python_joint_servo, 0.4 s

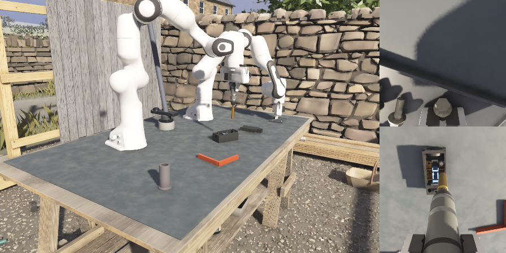R joints 14 0 31 126 0 54 -17, 437 13 287, 1 0 -100, 88 -47 1, 31. L joints -6 35 -23 128 35 23 -33, 498 646 16, 0 0 -100, -42 91 0, 5. Camera 1057 -1378 490, -52 81 -27, 84 54 2
right.servo_j([0.237, -0.002, 0.546, 2.193, -0.008, 0.950, -0.289])
right.gripper.move(0.031)
left.servo_j([-0.102, 0.607, -0.404, 2.236, 0.605, 0.404, -0.580])
left.gripper.move(0.005)

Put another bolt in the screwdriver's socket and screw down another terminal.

right.servo_j([0.237, -0.003, 0.546, 2.192, -0.006, 0.952, -0.291])
right.gripper.move(0.000)
left.servo_j([-0.089, 0.589, -0.417, 2.247, 0.594, 0.413, -0.570])
left.gripper.move(0.000)
